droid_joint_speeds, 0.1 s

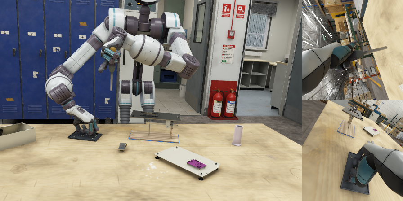R joints 32 43 -16 87 79 -74 -54, 618 -358 2, -11 6 -99, 48 88 0, 6, tips 24 39 133, 26 77 135, 9 55 89. L joints 80 2 -68 95 -6 -84 -7, 791 -205 400, 77 49 -41, -56 83 -5, 0, tips 85 -118 98, 31 -41 87, 8 -44 69. Torso joints 519. Base. Camera 1966 -312 532, -95 20 -24, 19 98 6

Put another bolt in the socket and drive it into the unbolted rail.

[0.02, 0.04, 0.06, 0.09, -0.03, 0.01, 0.22, 1.00, 0.000, 0.022, -0.004, 0.004, -0.021, 0.001, 0.000, -0.001, 0.011, 0.00, 0.00, 0.00, 0.01, 0.00, 0.00, 0.00, 1.00, 0.000, 0.000, 0.000, 0.000, 0.000, 0.000, 0.000, 0.000, 0.000, 0.000, 0.000, 0.000, 0.00]
